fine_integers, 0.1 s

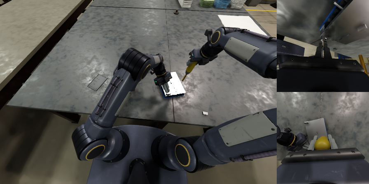R 521 -259 263, 38 7 -92, 16 -99 -1, 34. L 432 -155 84, -45 -46 -76, 67 -74 5, 6. Base. Camera 40 6 691, 51 6 -86, 11 -99 0
52120,-25859,26320,-30313,-2366,-6074,3420,43168,-15461,8386,25283,9469,-9001,618,0,0,0

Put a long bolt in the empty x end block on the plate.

52095,-25856,26429,-30322,-2370,-6077,37,43239,-15350,8004,25281,9470,-8999,0,1,1,0
